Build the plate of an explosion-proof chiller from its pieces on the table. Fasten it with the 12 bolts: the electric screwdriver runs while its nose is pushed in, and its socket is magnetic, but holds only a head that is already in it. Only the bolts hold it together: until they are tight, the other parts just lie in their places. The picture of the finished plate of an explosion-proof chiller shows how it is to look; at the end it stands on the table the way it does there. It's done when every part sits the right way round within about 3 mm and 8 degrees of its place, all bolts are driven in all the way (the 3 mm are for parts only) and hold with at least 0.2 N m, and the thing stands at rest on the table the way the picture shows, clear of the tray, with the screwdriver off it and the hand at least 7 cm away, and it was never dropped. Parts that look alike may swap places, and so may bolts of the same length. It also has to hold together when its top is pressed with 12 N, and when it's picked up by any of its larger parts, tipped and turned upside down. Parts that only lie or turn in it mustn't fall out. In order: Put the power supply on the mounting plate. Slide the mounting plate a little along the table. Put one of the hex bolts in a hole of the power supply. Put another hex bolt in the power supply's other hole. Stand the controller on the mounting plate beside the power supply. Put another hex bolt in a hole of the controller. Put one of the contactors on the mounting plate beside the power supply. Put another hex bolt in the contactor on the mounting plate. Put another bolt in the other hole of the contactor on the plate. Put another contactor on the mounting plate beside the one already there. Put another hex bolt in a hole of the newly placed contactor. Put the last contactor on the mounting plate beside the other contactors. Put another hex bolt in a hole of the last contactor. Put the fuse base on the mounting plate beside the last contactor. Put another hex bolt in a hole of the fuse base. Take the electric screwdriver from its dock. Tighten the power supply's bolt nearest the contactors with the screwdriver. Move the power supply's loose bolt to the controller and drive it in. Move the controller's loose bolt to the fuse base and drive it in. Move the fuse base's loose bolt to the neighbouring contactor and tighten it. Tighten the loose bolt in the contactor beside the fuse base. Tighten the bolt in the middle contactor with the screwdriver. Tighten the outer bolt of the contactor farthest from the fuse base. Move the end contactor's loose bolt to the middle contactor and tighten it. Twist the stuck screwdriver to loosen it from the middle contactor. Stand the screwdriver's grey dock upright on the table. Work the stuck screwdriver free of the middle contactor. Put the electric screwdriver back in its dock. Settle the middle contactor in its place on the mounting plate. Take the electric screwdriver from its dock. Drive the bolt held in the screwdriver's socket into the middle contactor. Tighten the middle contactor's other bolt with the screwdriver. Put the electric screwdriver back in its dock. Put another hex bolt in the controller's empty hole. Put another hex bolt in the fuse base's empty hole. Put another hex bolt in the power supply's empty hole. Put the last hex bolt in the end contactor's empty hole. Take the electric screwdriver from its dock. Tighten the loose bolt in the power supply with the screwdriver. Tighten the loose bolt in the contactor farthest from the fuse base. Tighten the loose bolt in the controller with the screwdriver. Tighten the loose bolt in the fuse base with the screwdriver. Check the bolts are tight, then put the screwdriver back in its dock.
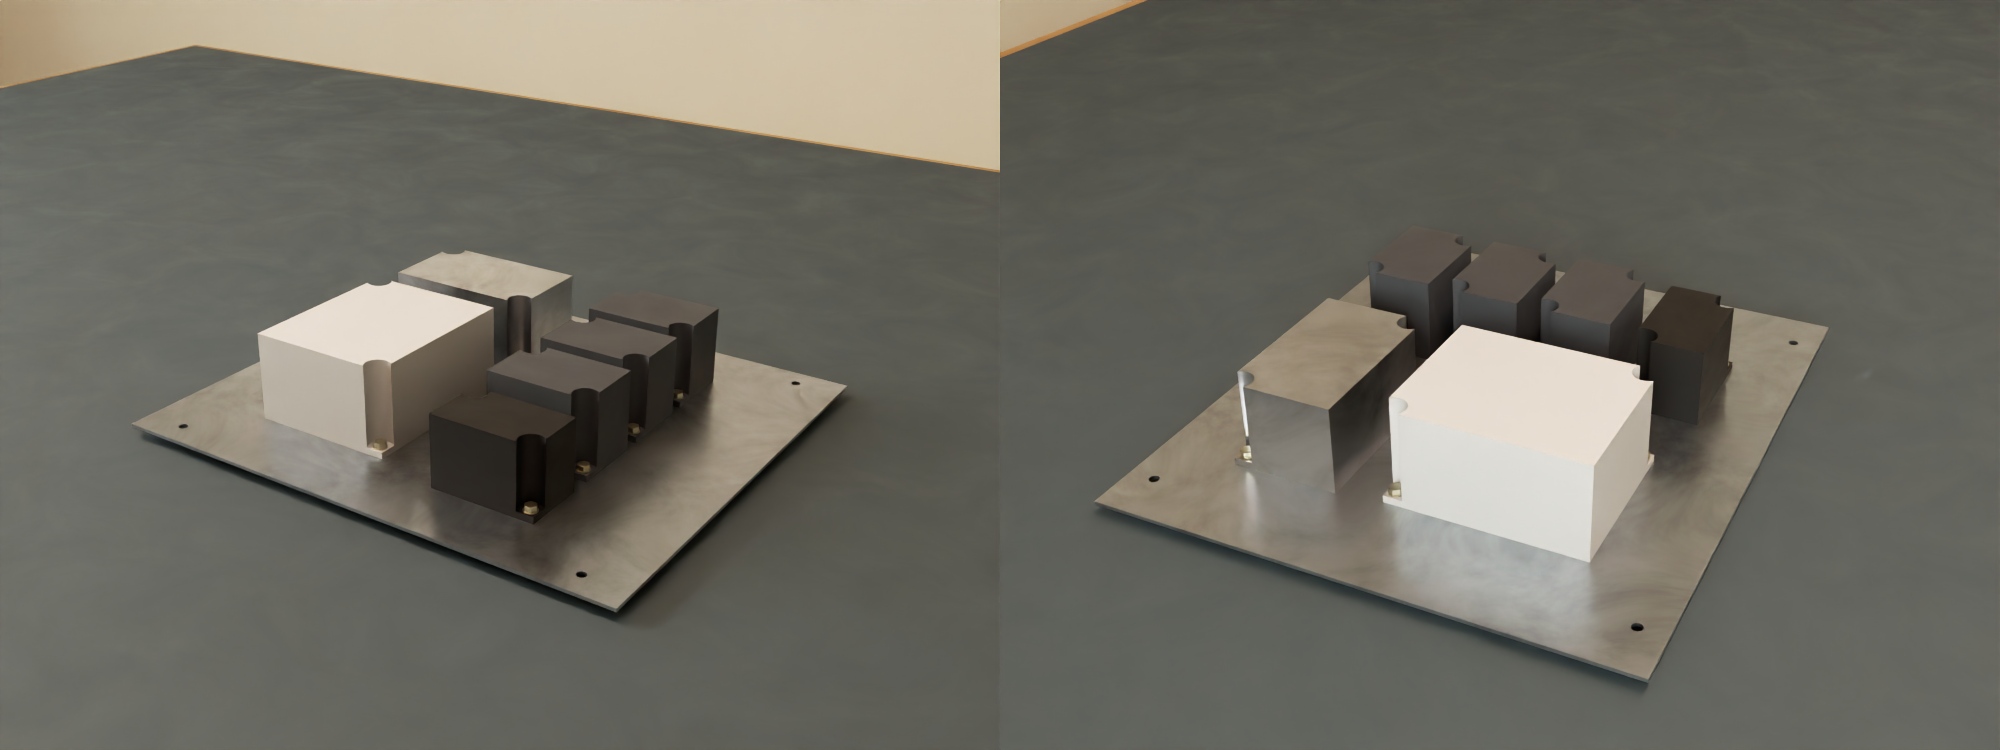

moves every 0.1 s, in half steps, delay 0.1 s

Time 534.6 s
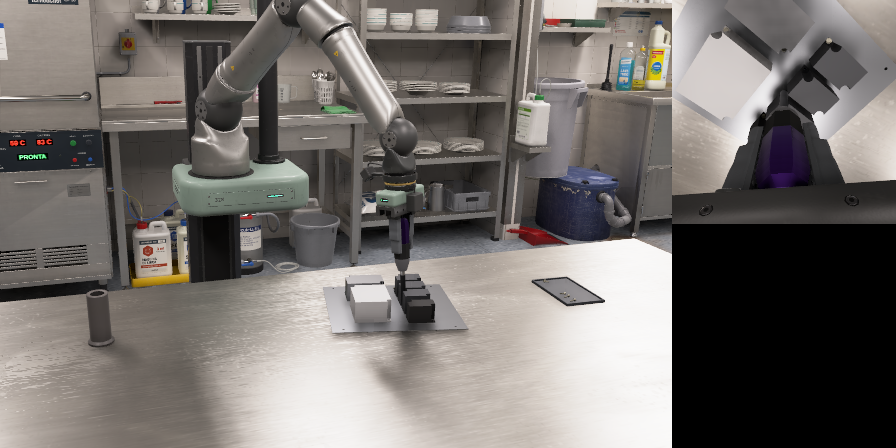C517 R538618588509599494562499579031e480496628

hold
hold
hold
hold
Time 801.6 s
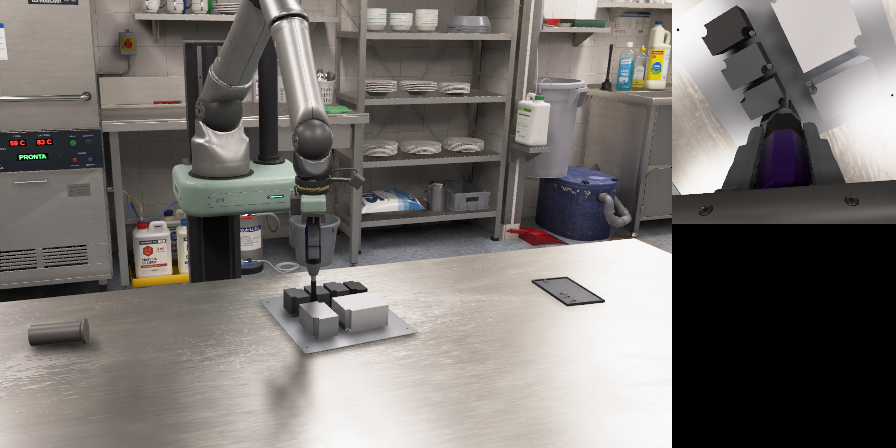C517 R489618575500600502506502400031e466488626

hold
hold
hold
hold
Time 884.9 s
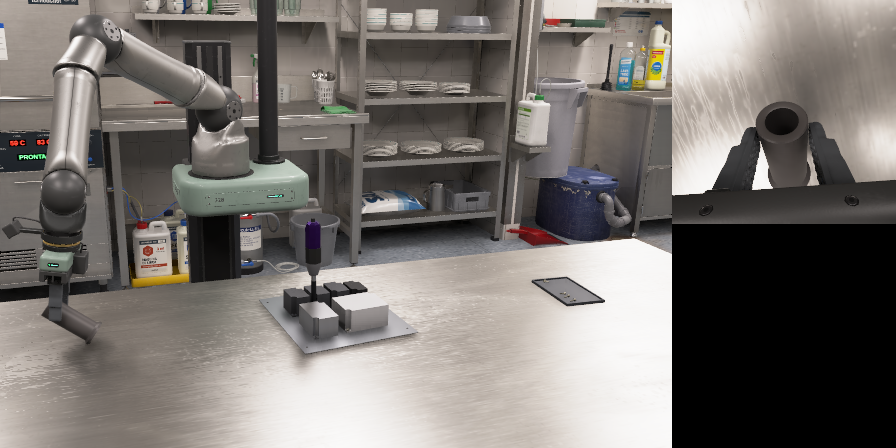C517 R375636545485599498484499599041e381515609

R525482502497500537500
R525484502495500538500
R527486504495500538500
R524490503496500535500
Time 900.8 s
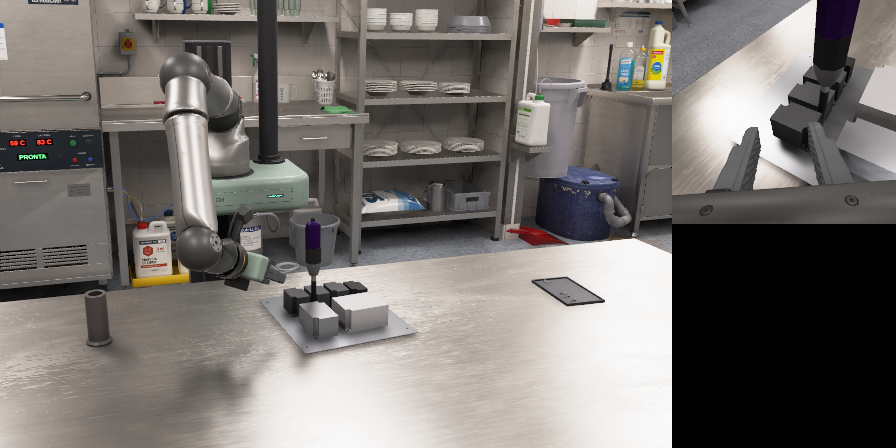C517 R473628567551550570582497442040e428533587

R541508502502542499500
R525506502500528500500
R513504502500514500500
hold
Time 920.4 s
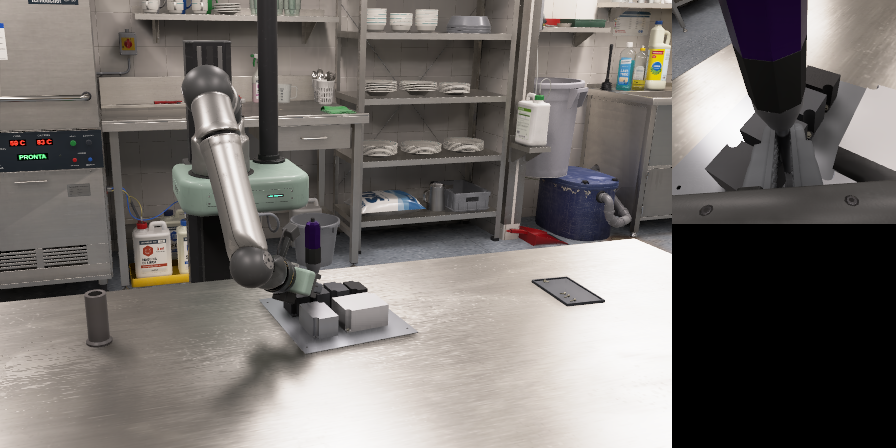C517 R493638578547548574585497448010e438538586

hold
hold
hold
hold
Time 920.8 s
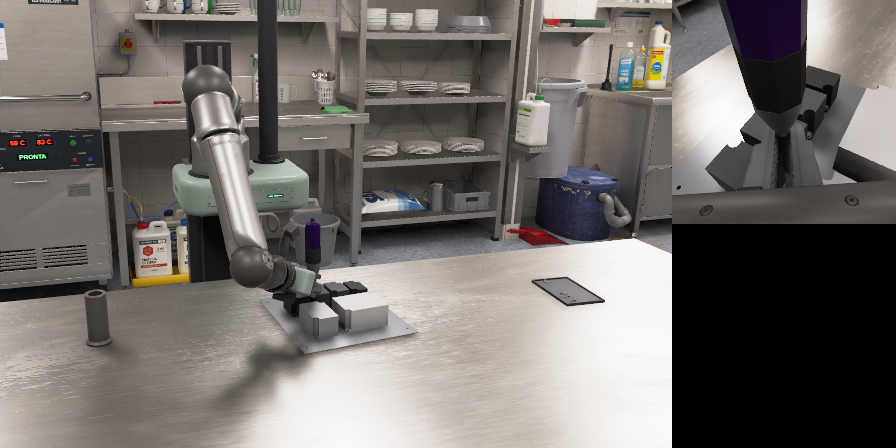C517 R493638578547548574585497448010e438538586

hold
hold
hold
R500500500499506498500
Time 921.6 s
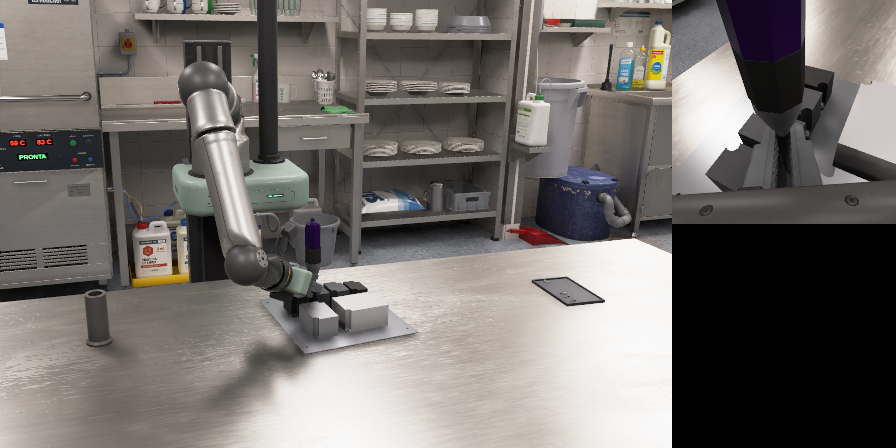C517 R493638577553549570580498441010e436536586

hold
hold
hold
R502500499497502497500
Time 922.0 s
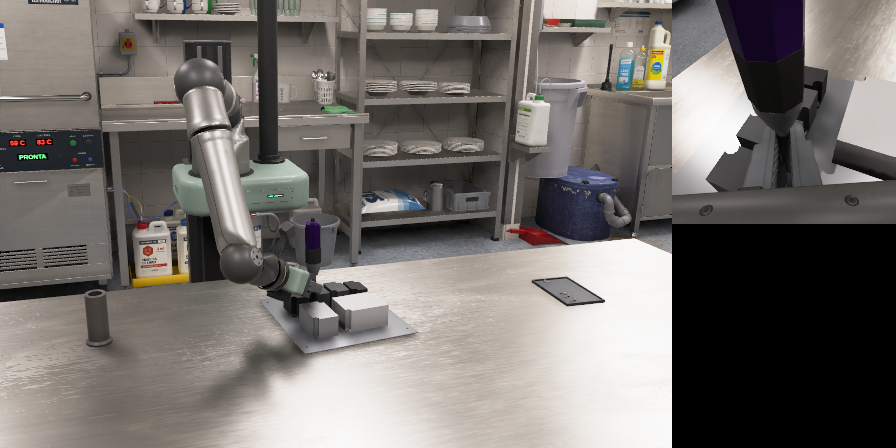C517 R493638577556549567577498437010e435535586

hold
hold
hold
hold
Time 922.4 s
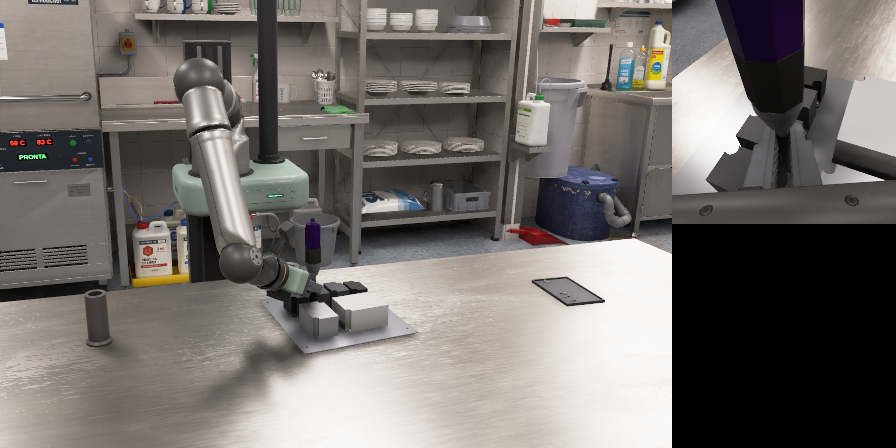C517 R493638577556549567577498436010e434535586

hold
hold
R500498500495500494500
R498496501492500491500
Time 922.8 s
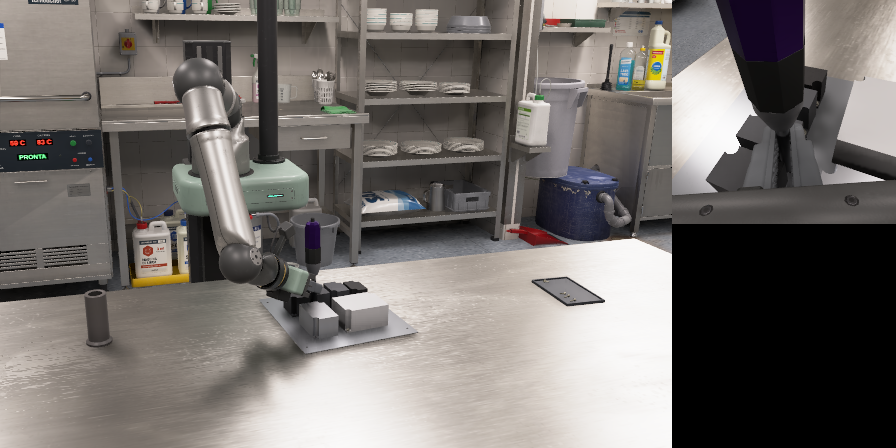C517 R493638577556549567577498436010e435535586

hold
hold
R500496500500498497500
R502496499502498499500
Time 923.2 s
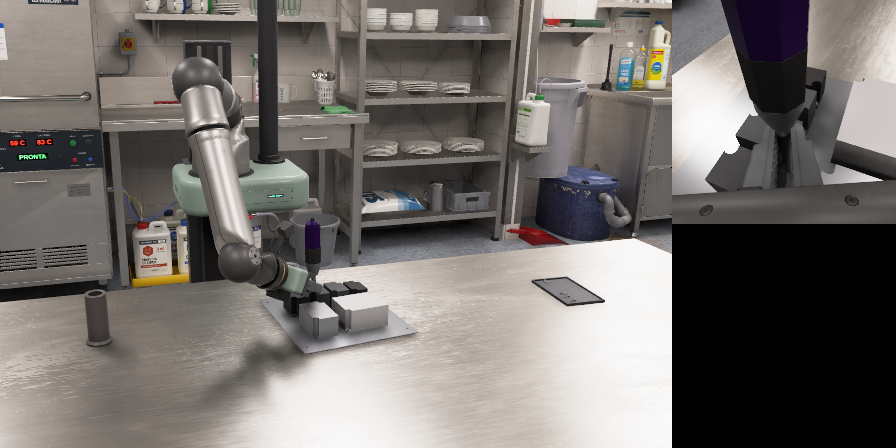C517 R493638577557549566577497436010e434535586

R503496497503498500500
R503496497501500502500
R503496497
hold
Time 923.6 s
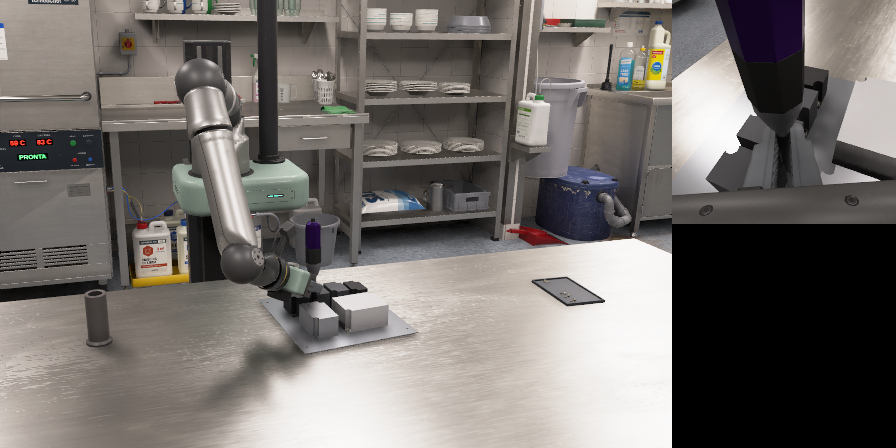C517 R493637577555549567578499437010e435535586

R502496499500500497500
R500496500498500494500
R498496501495500491500
R498496501494500490500
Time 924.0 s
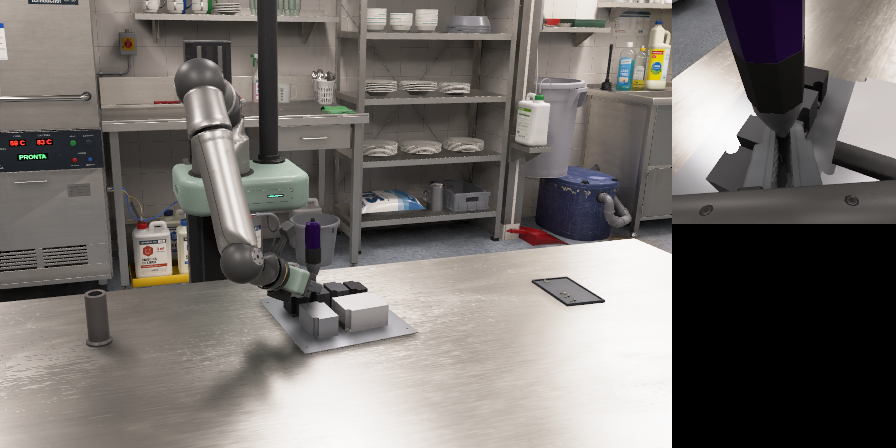C517 R493637577556549567578498437010e434535586

hold
hold
R498496501499500498500
R500496500501498502500
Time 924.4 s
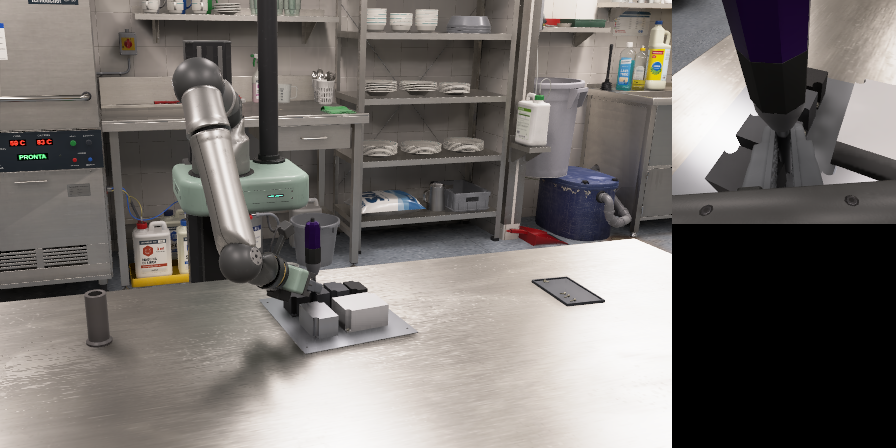C517 R493637577556549566578496437010e434535586

R502496499503498500500
R504498499503500500500
hold
R502498499
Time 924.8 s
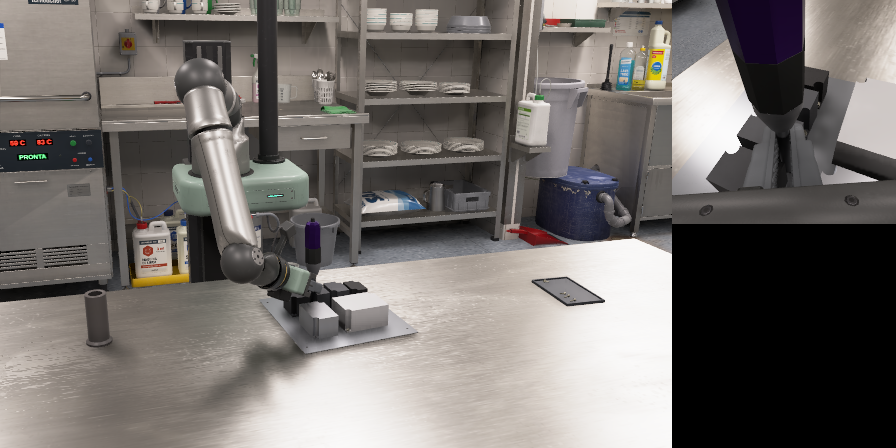C517 R493637577555549568578498437010e435535586

R500498500499500498500
R500498500496500495500
R498498501495500494500
R498498501494500492500
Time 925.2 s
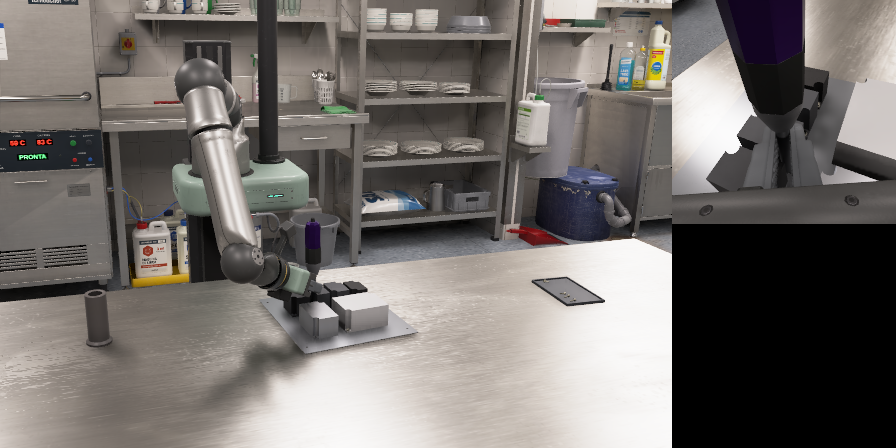C517 R493637577555549568578498438010e435535586

hold
hold
R498498501497498497500
R500498500500498500500
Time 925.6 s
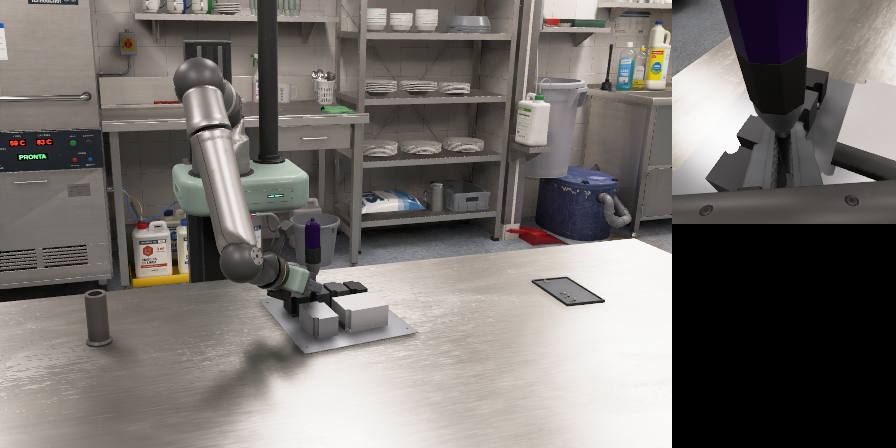C517 R493637577556549567578496438010e434535586

R503498500501498502500
R503498500501500502500
hold
R502498499503500500500
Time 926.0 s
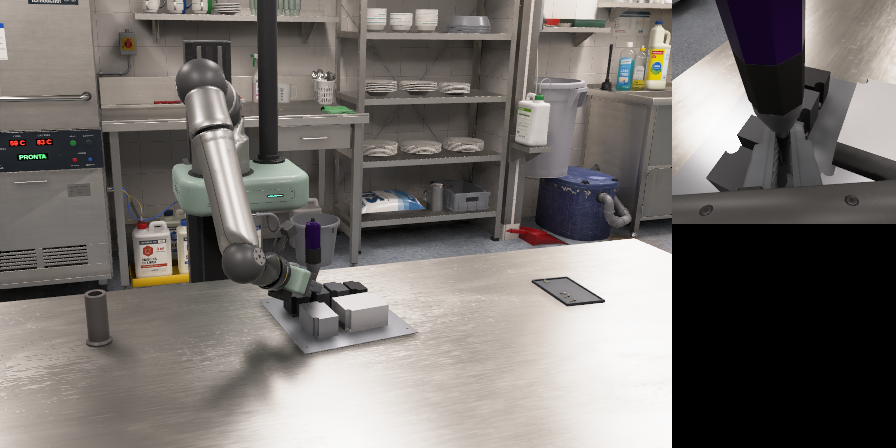C517 R493637577554549568579498439010e436535586

R500498500500500497500
R500498500496500495500
R498498501495500494500
R498498501494500492500
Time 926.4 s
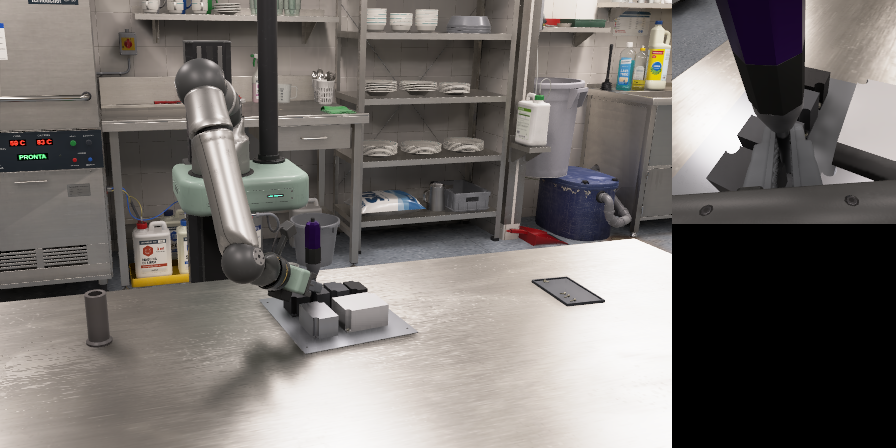C517 R493637577554549568579498439010e435535586

hold
hold
R501498502497498497500
R503498500500498500500
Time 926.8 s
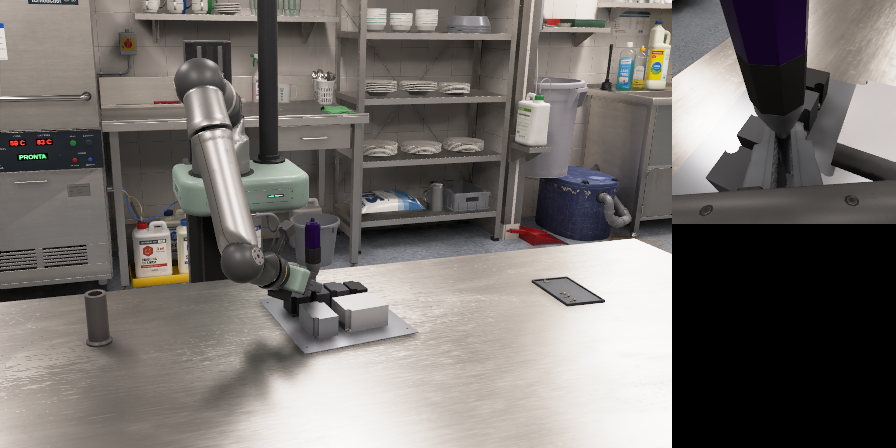C517 R493637577555549568579497439010e435535586

R503498500503498500500
R504498499503500500500
hold
hold
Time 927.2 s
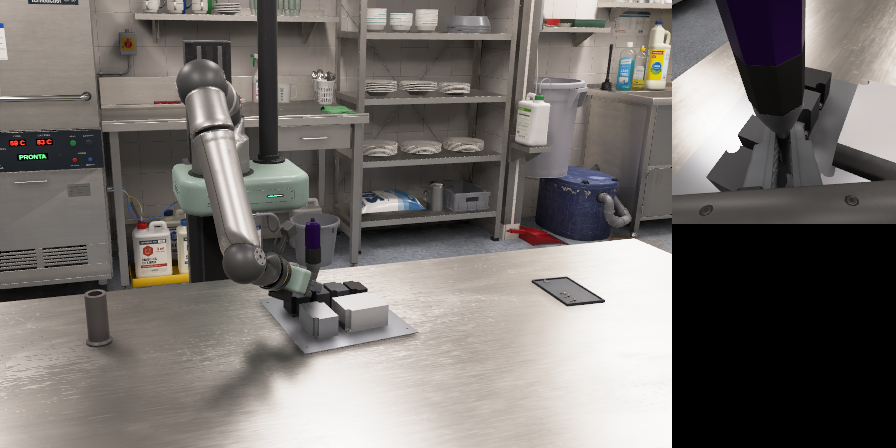C517 R493637577553549569580499440010e436536586

R502498499499500498500
R500500500496500495500
R498500501494500492500
R498500501494500490500
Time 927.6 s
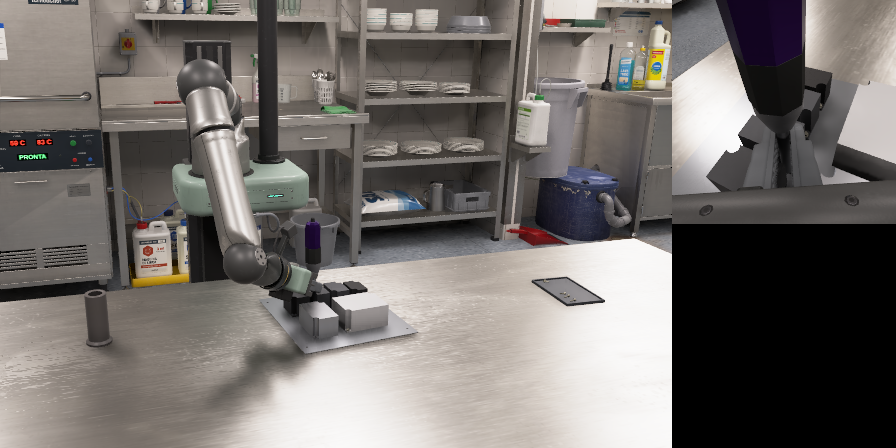C517 R493637577553549569580498440010e436536586

hold
R500500500496500495500
R500500500499500498500
R502500499500500500500
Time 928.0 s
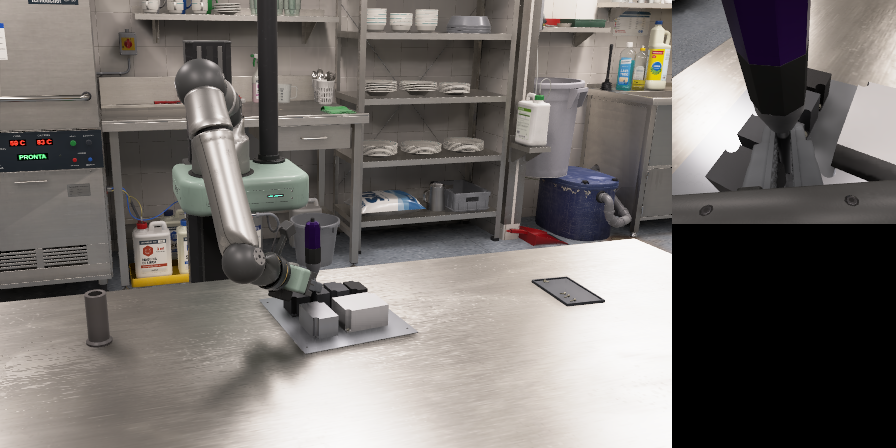C517 R493637577554549569580497440010e436536586

R503500497501500502500
R503500497501500502500
hold
hold
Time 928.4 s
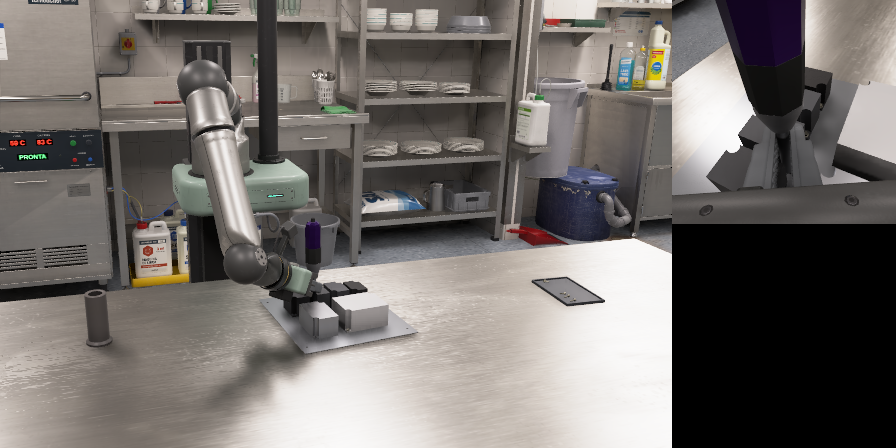C517 R493637577552549570581498441010e436536586

R502500499499500498500
R500502500496500495500
R498502501494500492500
R498502501492500491500
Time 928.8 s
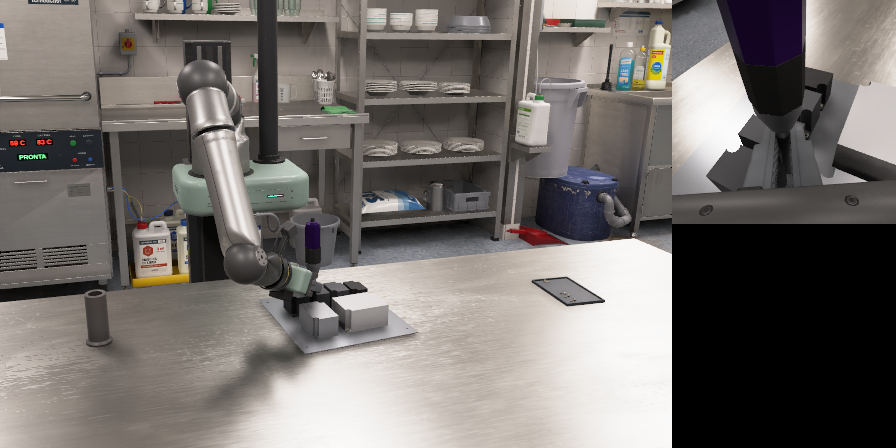C517 R493637577552549570581498441010e436536586

hold
R498502501496500495500
R498500501499500498500
R500500500500500500500
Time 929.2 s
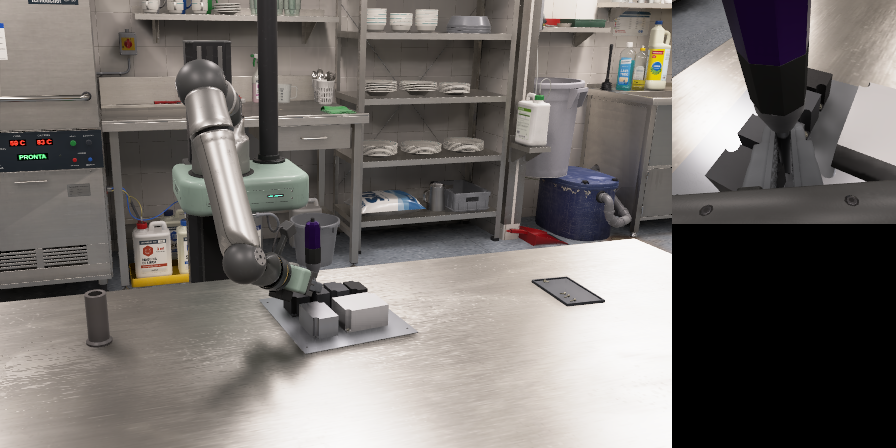C517 R493637577553549569581497441010e436536586

R502500499501498502500
R503500497501500502500
R503500497501500502500
hold
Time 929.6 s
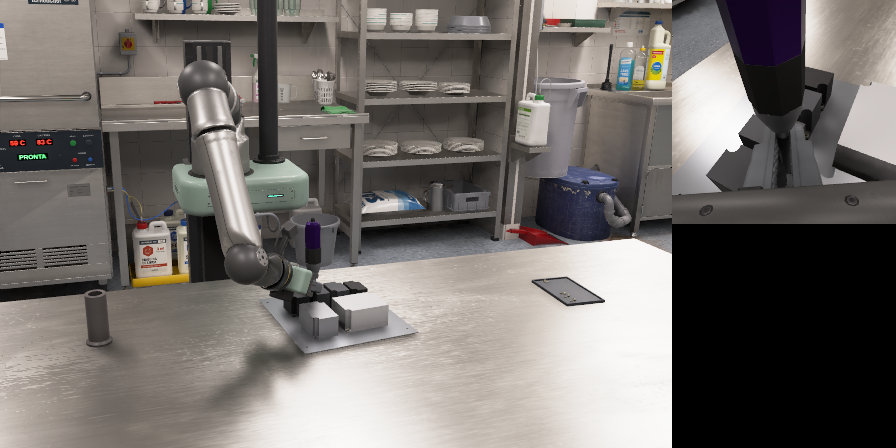C517 R493637577552549570581499442010e437536586

R502498499499502498500
R500498500497500497500
R500498500497500497500
hold
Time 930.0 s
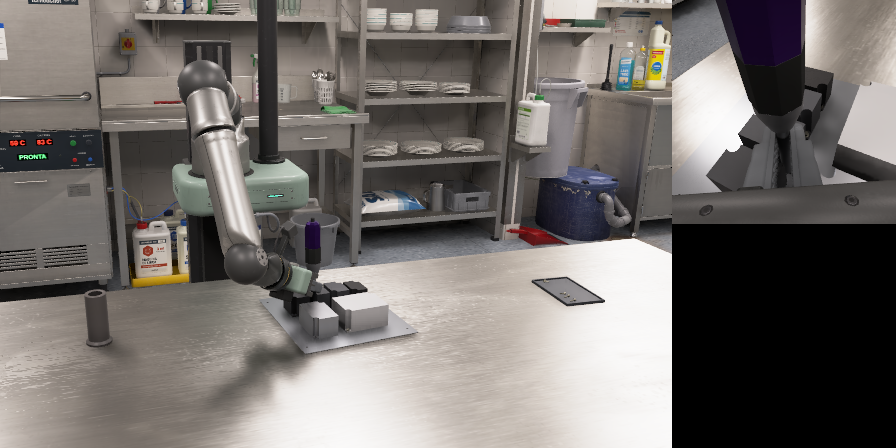C517 R493637577552549570581498442010e437536586

hold
hold
hold
hold
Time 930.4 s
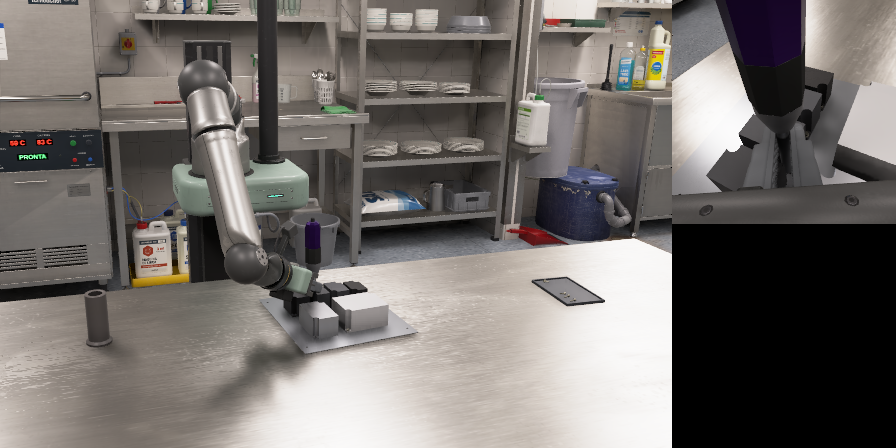C517 R493637577552549570581498442010e437536586

hold
hold
R502500499499500496500
hold
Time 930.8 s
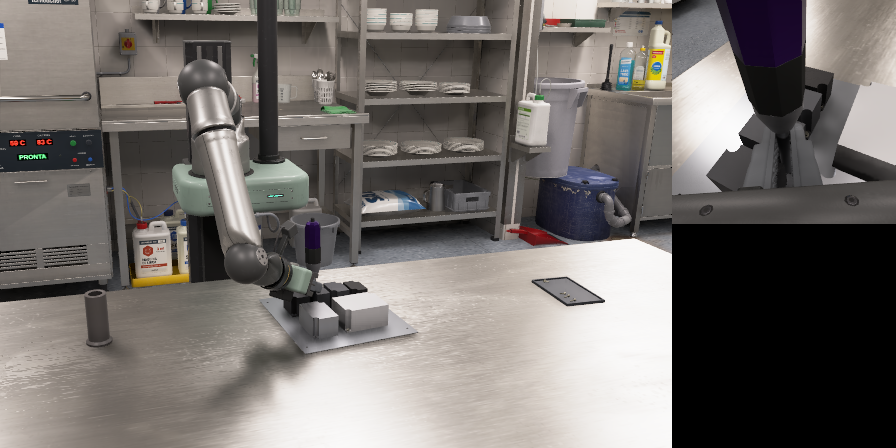C517 R493637577552549570581498442010e437536586

hold
hold
hold
hold
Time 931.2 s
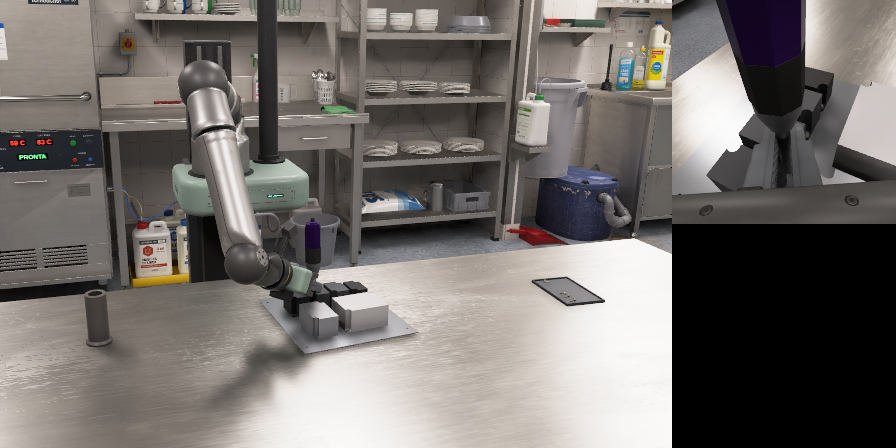C517 R493637577552549570581498442010e437536586

hold
hold
hold
hold
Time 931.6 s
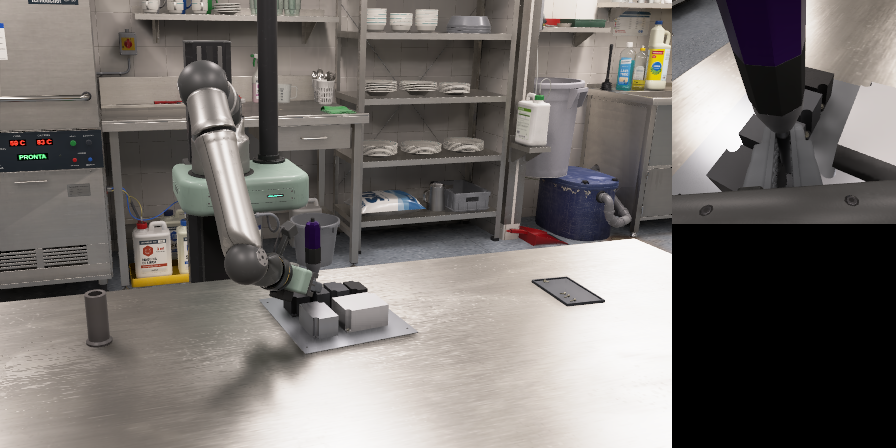C517 R493637577552549570581498442010e437536586

hold
hold
hold
hold
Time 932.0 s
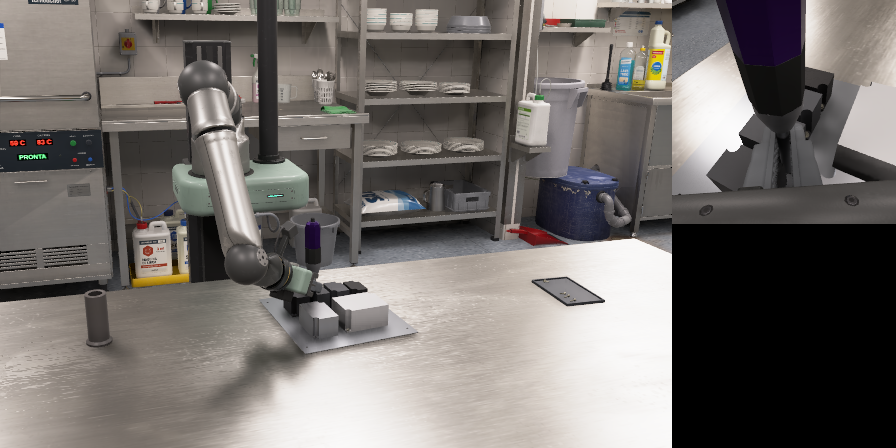C517 R493637577551549571581498442010e437536586

hold
hold
hold
hold
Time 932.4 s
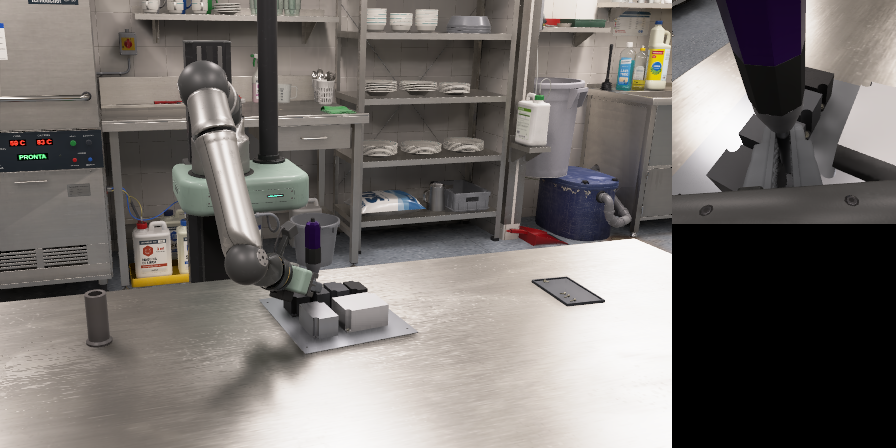C517 R493637577551549571581498442010e437536586

hold
hold
hold
hold
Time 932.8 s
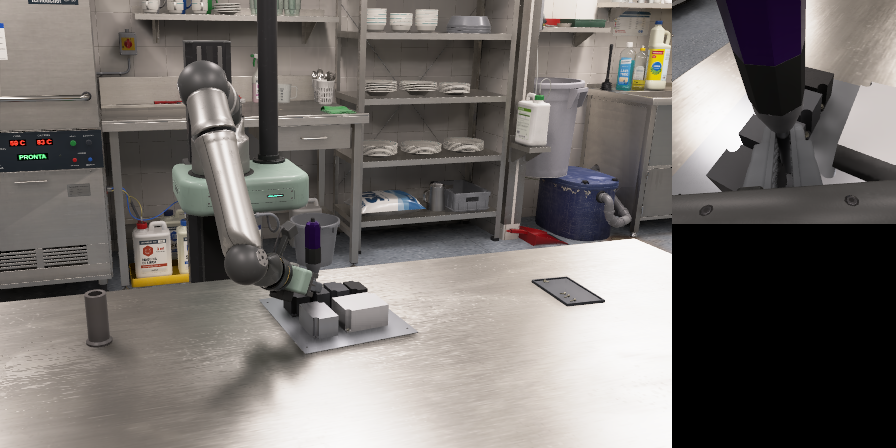C517 R493637577551549571581498442010e437537586

hold
hold
hold
hold
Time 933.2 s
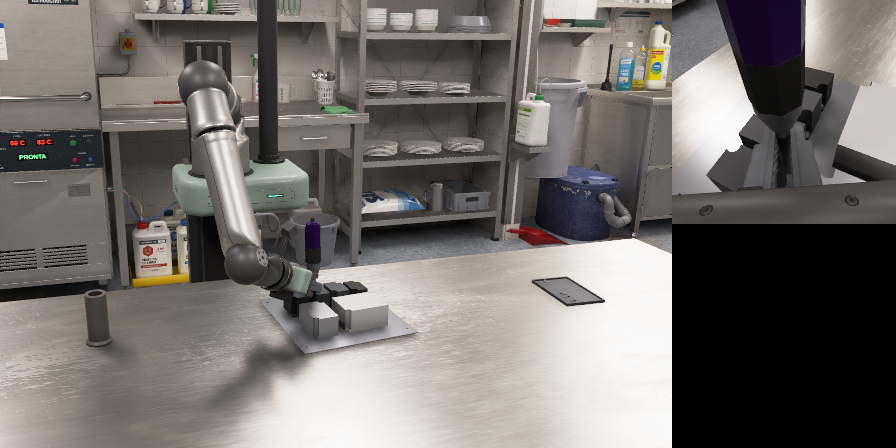C517 R493637577551549571581498442010e437536586

hold
hold
hold
hold
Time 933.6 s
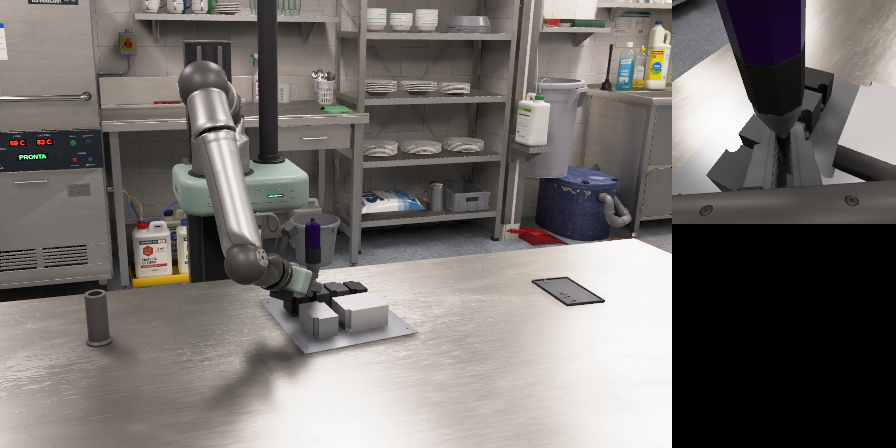C517 R493637577551549571581498442010e437537586

hold
hold
hold
hold
